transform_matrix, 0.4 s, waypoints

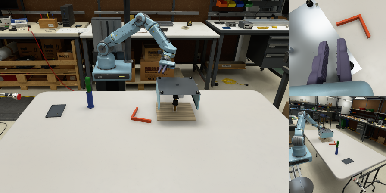R 561 408 254, 80 -41 -43, -45 -89 0, 15. Base. Camera 1883 246 811, -87 4 -49, 4 100 1
matrix: 0.388 -0.450 0.805 0.561 -0.195 -0.893 -0.406 0.408 0.901 0.000 -0.434 0.254; gripper: 0.015
base: 0.000 0.000 0.000

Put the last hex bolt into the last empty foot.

matrix: 0.409 -0.716 0.565 0.581 -0.420 -0.698 -0.581 0.269 0.810 0.001 -0.586 0.254; gripper: 0.016
